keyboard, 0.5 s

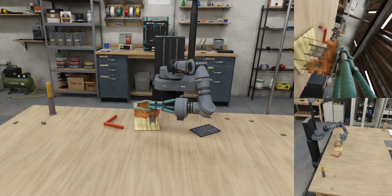R 26 445 1138, -96 5 27, -26 -51 -82, 8. Base. Camera 595, 0 33 94, 100 0 0

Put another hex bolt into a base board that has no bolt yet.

> a1 r2 w2 x2
